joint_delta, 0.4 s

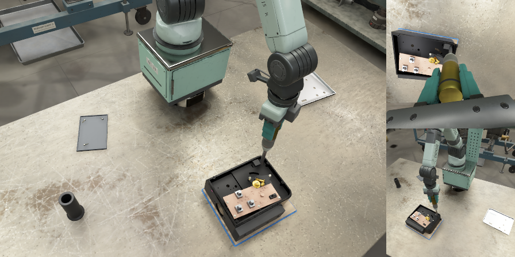R joints 10 26 10 116 2 35 -18, 435 -20 239, 6 10 -99, -26 96 8, 33. Camera 662 -489 829, -46 40 -80, 57 82 8

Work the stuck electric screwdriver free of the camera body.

R509505505493506513490467
